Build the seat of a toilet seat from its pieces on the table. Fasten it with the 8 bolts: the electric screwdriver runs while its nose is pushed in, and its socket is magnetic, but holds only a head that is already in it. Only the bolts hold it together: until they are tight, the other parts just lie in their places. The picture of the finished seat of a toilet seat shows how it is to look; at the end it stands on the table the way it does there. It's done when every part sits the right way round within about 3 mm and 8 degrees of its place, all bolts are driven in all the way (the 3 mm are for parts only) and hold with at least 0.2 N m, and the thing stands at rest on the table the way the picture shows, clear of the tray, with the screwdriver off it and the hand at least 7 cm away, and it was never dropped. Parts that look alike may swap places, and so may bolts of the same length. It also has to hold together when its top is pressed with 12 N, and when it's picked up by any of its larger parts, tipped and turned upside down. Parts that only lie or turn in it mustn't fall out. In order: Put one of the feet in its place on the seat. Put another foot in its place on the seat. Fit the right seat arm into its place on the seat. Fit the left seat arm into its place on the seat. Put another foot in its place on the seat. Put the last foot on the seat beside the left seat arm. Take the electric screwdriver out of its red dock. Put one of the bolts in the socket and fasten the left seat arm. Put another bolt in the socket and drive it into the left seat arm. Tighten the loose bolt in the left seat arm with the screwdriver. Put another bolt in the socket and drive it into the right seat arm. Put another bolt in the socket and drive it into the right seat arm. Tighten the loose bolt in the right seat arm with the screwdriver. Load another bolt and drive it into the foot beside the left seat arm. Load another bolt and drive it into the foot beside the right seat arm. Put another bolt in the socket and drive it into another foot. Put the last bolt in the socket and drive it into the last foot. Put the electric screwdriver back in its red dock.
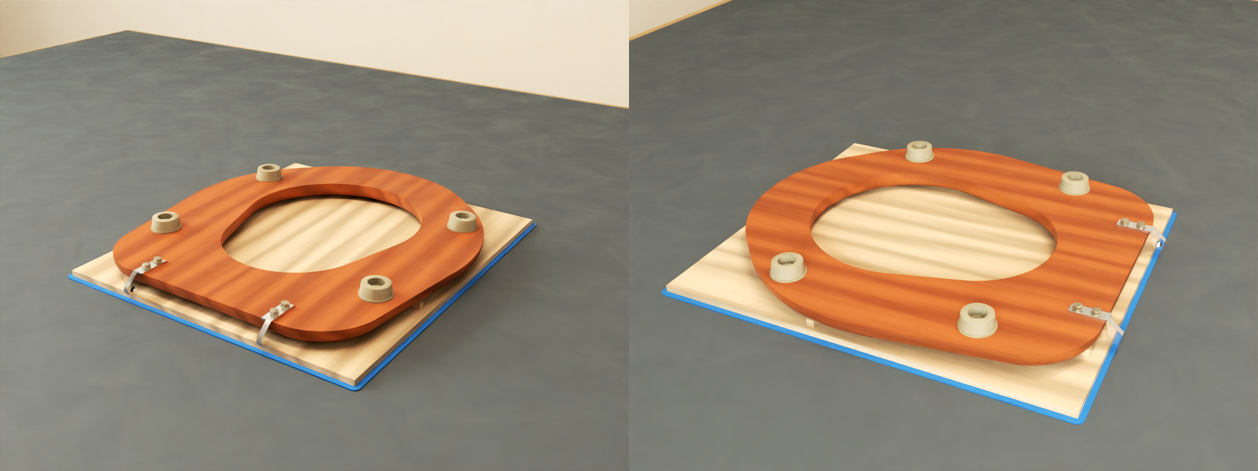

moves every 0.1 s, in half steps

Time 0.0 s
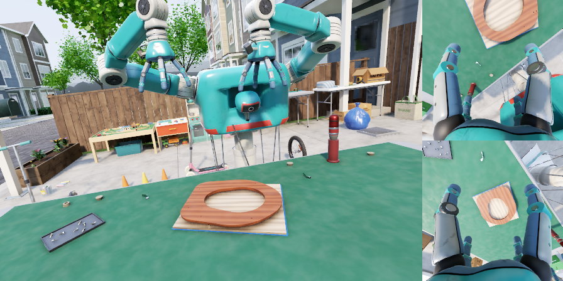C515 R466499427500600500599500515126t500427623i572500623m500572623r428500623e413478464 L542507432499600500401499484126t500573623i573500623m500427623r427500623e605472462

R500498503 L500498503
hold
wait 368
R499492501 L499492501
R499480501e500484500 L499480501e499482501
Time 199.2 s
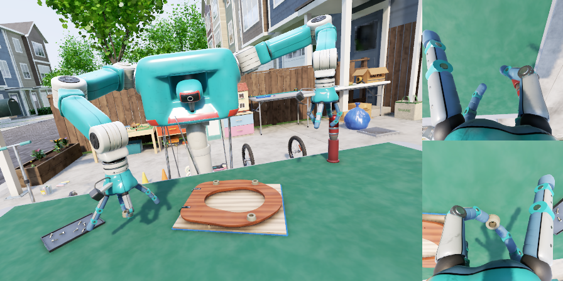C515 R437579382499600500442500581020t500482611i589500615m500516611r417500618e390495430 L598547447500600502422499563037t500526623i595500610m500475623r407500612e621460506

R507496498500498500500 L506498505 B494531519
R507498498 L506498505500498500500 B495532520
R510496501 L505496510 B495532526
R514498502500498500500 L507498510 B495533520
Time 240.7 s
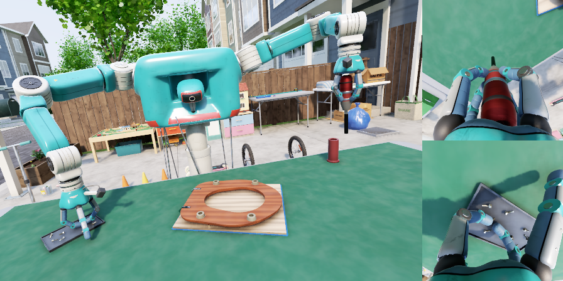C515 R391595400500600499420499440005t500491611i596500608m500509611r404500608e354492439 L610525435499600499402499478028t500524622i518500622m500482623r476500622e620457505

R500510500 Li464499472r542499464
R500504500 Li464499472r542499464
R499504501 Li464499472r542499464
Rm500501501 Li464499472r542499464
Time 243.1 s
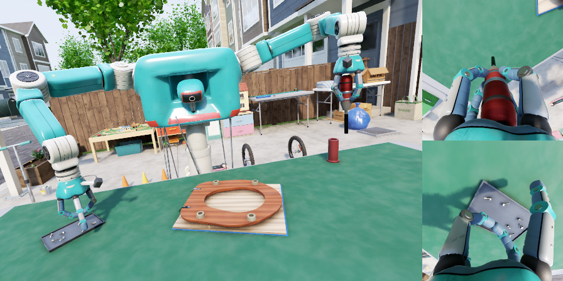C515 R391586399500600499420499440000t500495610i579500620m500506610r417500618e352487440 L610525435499600499402499478028t500524622i518500622m500482623r476500622e620457505

R501482501i496500502r503500501 Li464499472r542499464
R500490503r502500501 Li464499472r542499464
Rr501500500 Li464499472r542499464
Rt500502499m500495497r502500501 Li464499472r542499464
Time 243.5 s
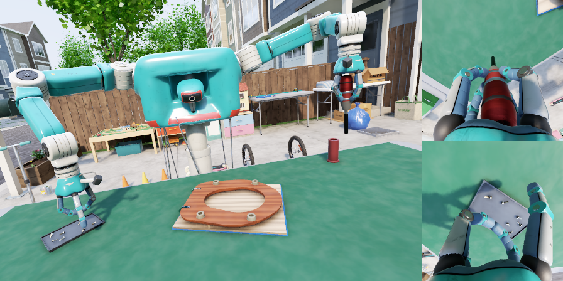C515 R391585400500600499420500440000t500495610i576500622m500506610r419500619e352486441 L610525435499600499402499478028t500524622i518500622m500482623r476500622e620457505

Ri504500498m500496498r501500500 Li464499472r542499464
Ri506500497r500500499 Li464499472r542499464
Ri507500497r498500498 Li464499472r542499464
Ri505500497r496500498 Li464499472r542499464
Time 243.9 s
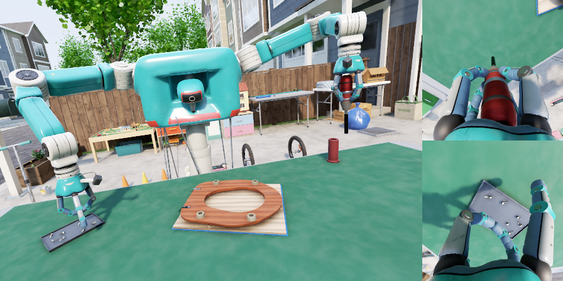C515 R391585400500600499420500440000t500495610i581500620m500505610r420500619e352486441 L610525435499600499402499478028t500524622i518500622m500482623r476500622e620457505

Ri503500498 Li464499472r542499464
R499496501500502500500 L496494502500498500500i464499472r542499464
R501492501500506497500i502500499 L484494496500494503500i464499472r542499464
R504486501500514494500 L470494491500486506500i464499472r542499464
R507478501503522491500 L450496486502476510500i464499472r542499464
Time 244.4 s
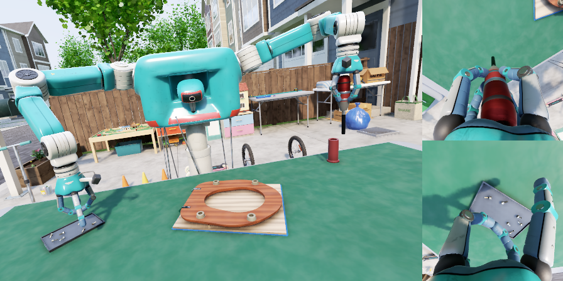C515 R391584400501600499418501443000t500495610i584500617m500505610r416500618e351485441 L608525434497600499403497475028t500524622i518500622m500482623r476500622e620457504

R513472504505532489500 L432496482503468514500i464499472r542499464
R520468505508540486500 L416496479505460515500i464499472r542499464
R524468503509544484500r499500500 L406496475506456517500i464499472r542499464
R530470503509544484500 L400496472508454518500i464499472r542499464e484492447
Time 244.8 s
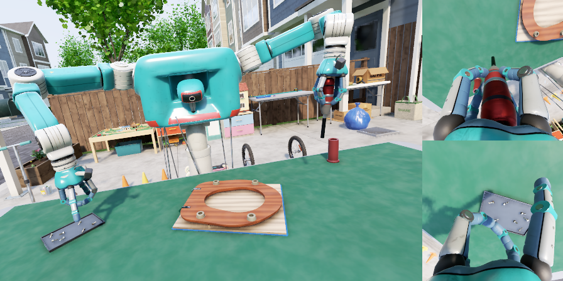C515 R396578400512599503405513471000t500495610i585500617m500505610r416500617e349483443 L589525429486599500416488447028t500524622i518500622m500482623r476500622e619457495

R533470506511544483500 L401498471510454518500i464499472r542499464
R533470506512544484500r497500498e499490501 L403496472510454518500i464499472r542499464
R534474507514544485500r496500497 L404496473512454517500i464499473r542499465
R538476509517544485500t500502499 L404498470513456518500t500471482i464499473r542499465
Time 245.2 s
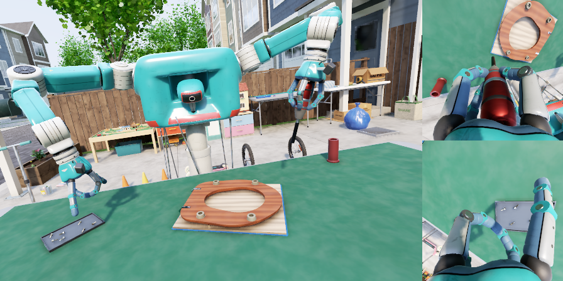C515 R404572401526597505403525505000t500495610i585500617m500505610r413500616e349482444 L566526422472596501442484420028t500524622i518500622m500482623r476500622e614455482

R536478509519542485500 L404502468515458517500i464499472r542499464
R538480506519542485500 L403502469516458518500i464499472m501537472r542499464
R540482507521542487500m500496497 L401500471517456516500i464499472m501537472r542499464
R540480507521542487500 L403500469520458516500i464499472m501537472r542499465e458502439
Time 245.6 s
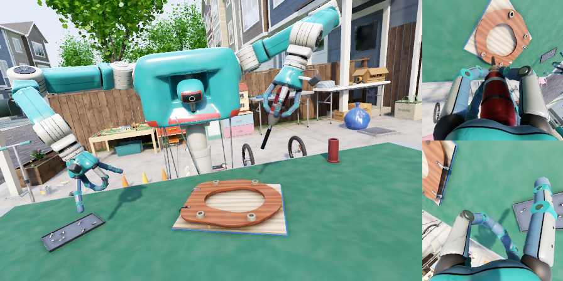C515 R412569403537593509412531536000t500496610i585500617m500505610r412500616e349482443 L547527416461592502468489406028t500524622i518500622m500482623r476500622e608457469

R538480506522542488500 L400498469520458516500i464499472m501537472r542499465
R538484506525540488500 L403498472520460516500i464499472m501537472r542499465
R541486506526538486500t500502499 L403498475523460516500i464499472m501537472r542499465
R540488507526538486500 L404500476525460518500i464499472m501537472r542499465
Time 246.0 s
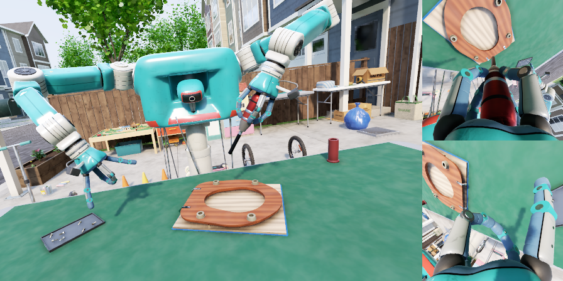C515 R422565404550586512434529570000t500496610i585500617m500505610r412500616e350484442 L522528408448585503503506400028t500524622i518500622m500482623r476500622e597458456

R540490507528538488500 L403498478527462518500i464499472m501537472r542499465
R540492507529536489500 L403498478527464518500i464499472m501537472r542499465
R540496507529536489500 L400500478527464515500i464499472m501537472r542499465
R538502506529534489500e514512488 L399502479527466515500i464499472m501537472r542499465e434514457
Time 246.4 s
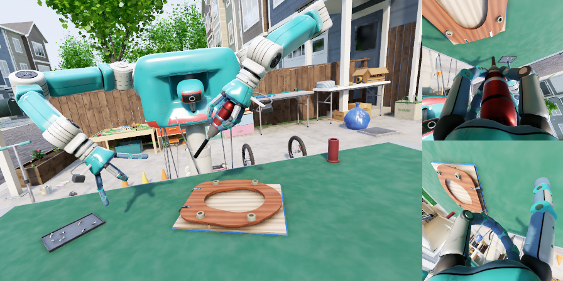C515 R432564405561578514459515590000t500496610i585500617m500505610r412500616e352487441 L500528403436577504529529409028t500524622i518500622m500482623r476500622e585463445

R534508507527528492500 L400504483527470515500i464499472m501537472r542499464
R527510506520522494500 L408508490522476512500i464499472m501537472r542499464
R519512504514514494500 L415514497516482509500i464499472m501537472r542499464
R509508503508508497500 L425522507509488505500i464499472m501537472r542499465
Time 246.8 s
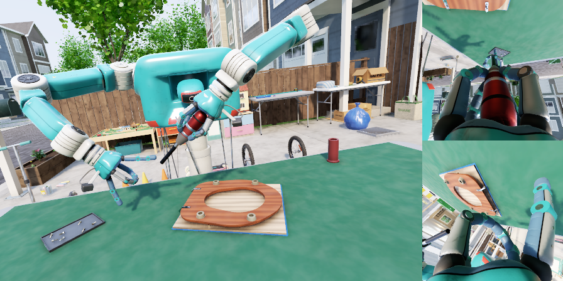C515 R438566406568572516476501597000t500496610i585500617m500505610r412500616e355490438 L479531400429570504541547422028t500524622i518500622m500482623r476500622e571467438

R503506503 L437528515504494501500i464499472m501537472r542499465
R503502503 L455524518i464499472m501537472r542499465
R502500504500500500500 L471516516i464499472m501537472r542499465
R500498503 L483508512i464499472m501537472r542499465
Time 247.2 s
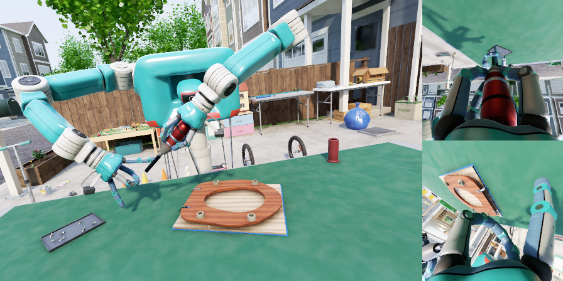C515 R439568406568571516478500597000t500496610i585500617m500505610r412500616e355491438 L468537403428569504543549424028t500524622i518500622m500482623r476500622e562470435

L493504507i464499472m501537472r542499465
Li464499472m501537472r542499465
Li464499472m501537472r542499465
L500494503i464499472m501537472r542499465
Li464499472m501537472r542499465
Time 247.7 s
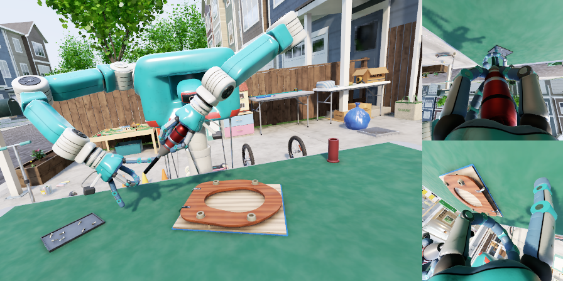C515 R439568406568571516478500597000t500496610i585500617m500505610r412500616e355491438 L467538403428569504543549424028t500524622i518500622m500482623r476500622e562470435

Li464499472m501537472r542499465
Li464499472m501537472r542499465
Li464499472m501537472r542499465
Li464499472m501537472r542499465
Li464499472m501537472r542499465
Li464499472m501537472r542499465
Li464499472m501537472r542499465
Rm500495497 Li464499472m501537472r542499465
Li464499472m501537472r542499465
Li464499472m501537472r542499465
Li464499472m501537472r542499465
Rt500503498 L500496503i464499472m501537472r542499465
R500496503 L497498503503498500500i464499472m501537472r542499465
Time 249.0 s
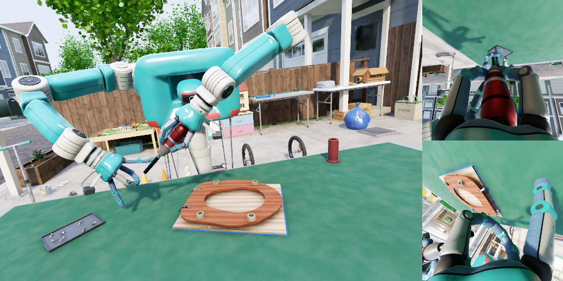C515 R439568406568571516478500597000t500496610i585500617m500504610r412500616e355491438 L467538403428569504543549424028t500524622i518500622m500482623r476500622e562470435

L494502503506496500500i464499472m501537472r542499465
L490508505508492500500i464499472m501537472r542499465
L489510506511490500500i464499472m501537472r542499465
L486510506513488498500i464499472m501537472r542499465
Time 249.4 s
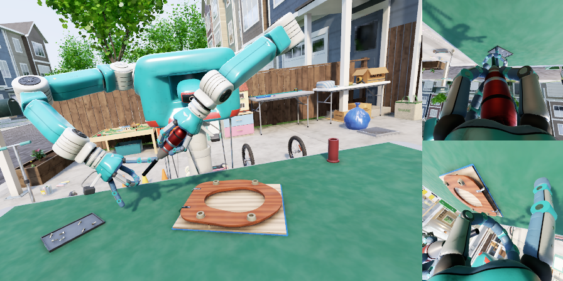C515 R439568406568571516478500597000t500496610i585500617m500505610r412500616e355491438 L465541404428569505547554430028t500524622i518500622m500482623r476500622e560472434

L487510505511488500500i464499472m501537472r542499465
L490506505508492500500i464499472m501537472r542499465
L494504503506494500500i464499472m501537472r542499465
R499496501 Li464499472m501537472r542499465
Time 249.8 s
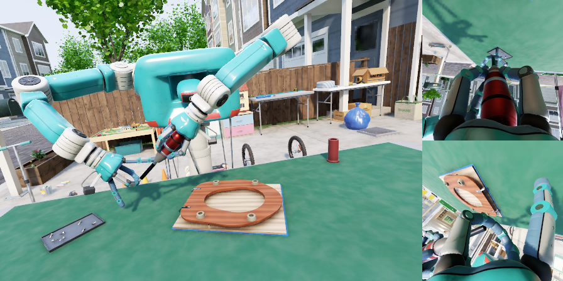C515 R439568406568571516478500597000t500496610i585500617m500505610r412500616e355491438 L463543404428569505552558437028t500524622i518500622m500482623r476500622e557473434

Li464499472m501537472r542499465
Li464499472m501537472r542499465
Li464499472m501537472r542499465
Li464499472m501537472r542499465
Li464499472m501537472r542499465
Li464499472m502537472r542499465
Li464499472m502537472r542499465
Li464499472m502537472r542499465
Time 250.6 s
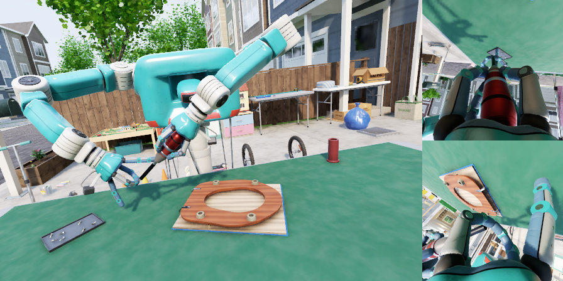C515 R438567406568571516478500597000t500496610i585500617m500505610r412500616e355491438 L463543404428569505552558438028t500524622i518500622m500482623r476500622e557473434

Li464499472m502537472r542499465
Li464499472m502537472r542499465
Li464499472m502537472r542499465
L499496504i464499472m502537472r542499465
L497498503i464499472m502537472r542499465
L494500503i464499472m502537472r542499465
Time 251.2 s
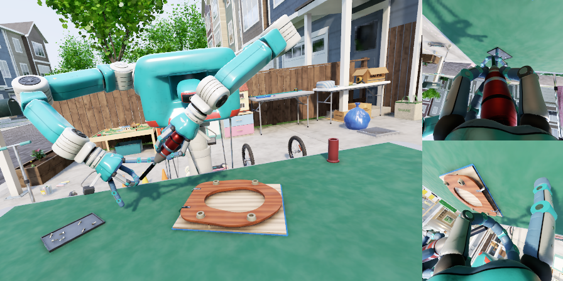C515 R438567406568571516478500597000t500496610i585500617m500505610r412500616e355491438 L462543404428569505552558438028t500524622i518500622m500482623r476500622e557473434

L494500503i464499472m502537472r542499465
L496498504i464499472m502537472r542499465
L496498504i464499472m502537472r542499465
L496498504i464499472m502537472r542499465
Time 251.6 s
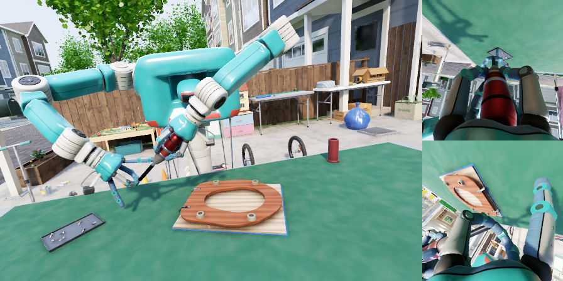C515 R438567406568571516478500597000t500496610i585500617m500505610r412500616e355491438 L461544405428569505552558438028t500524622i518500622m500482623r476500622e556473433

L497498503i464499472m502537472r542499465
R501496501 L497498503i464499472m502537472r542499465
L496498504i464499472m502537472r542499465
L496498504i464499472m502537472r542499465
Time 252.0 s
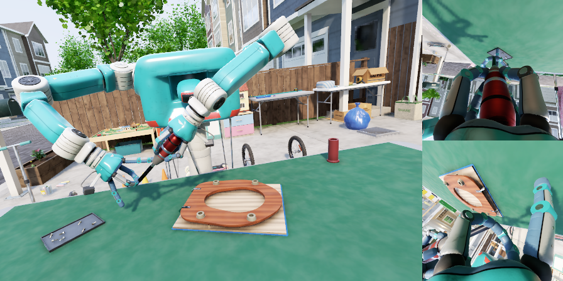C515 R438568406568571516478500597000t500496610i585500617m500505610r412500616e355491438 L460545405428569504552558438028t500524622i518500622m500482623r476500622e555473433

L496498504i464499472m502537472r542499465
Li464499472m502537472r542499465
L497498503i464499472m502537472r542499465
Li464499472m502537472r542499465
Li464499472m502537472r542499465
Li464499472m502537472r542499465
Li464499472m502537472r542499465
Li464499472m502537472r542499465
Li464499472m502537472r542499465
Li464499472m502537472r542499465
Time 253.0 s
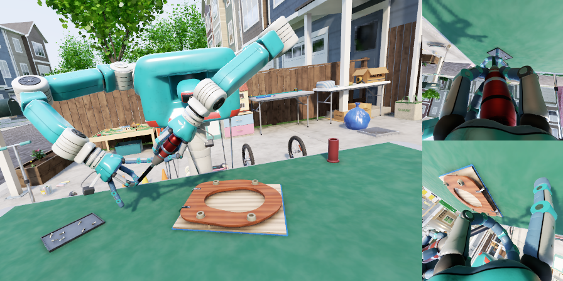C515 R438568406568571516478500597000t500496610i585500617m500505610r412500616e355491438 L460545405428569504552558438028t500524622i518500622m500482623r476500622e555473433

Li464499472m502537472r542499465
Li464499472m502537472
Li464499472m502537472
Li464499472m502537472
Li464499472m502537472
Li464499472m502537472
Li464499472m502537472
Li464499472m502537472
Li464499472m502537472
Li464499472m502537472
Li464499472m502537472
Li464499472m502537472
Li464499472m502537472
Li464499472m502537472
Li464499472m502537472
Li464499472m502537472
Li464499472m502537472
Li464499472m502537472
